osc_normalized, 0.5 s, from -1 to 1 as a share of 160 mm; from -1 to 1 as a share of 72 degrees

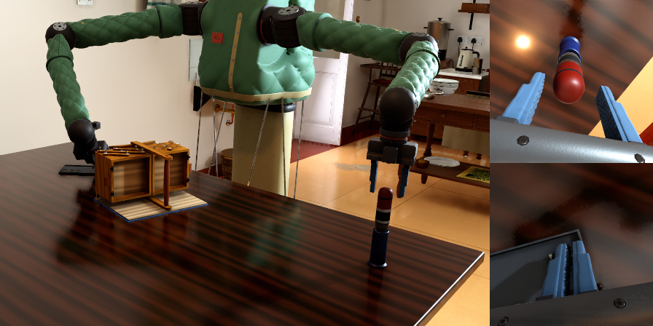R 621 -195 20, -60 -31 -74, -57 81 13, 6. L 651 925 202, 0 0 -100, -26 97 0, 59. Camera 1955 1449 631, -78 -57 -27, -60 80 5

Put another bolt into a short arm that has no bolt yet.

[0.012, 0.037, 0.111, -0.007, -0.001, 0.000, 1.00, 0.001, 0.000, 0.000, 0.000, 0.000, 0.000, -0.08]
